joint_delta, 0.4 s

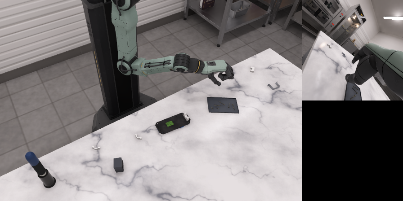R joints -28 -9 131 33 -59 -39, 441 334 85, 38 42 -82, 33 77 54, 30, tips 20 22 149, 20 90 150, 7 52 90, -13 49 80. Torso joints 514. Camera 1016 -461 996, -55 34 -76, 53 85 0

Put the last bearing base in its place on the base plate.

R442543462513488359500t500500500i500500500m500500500r500500500
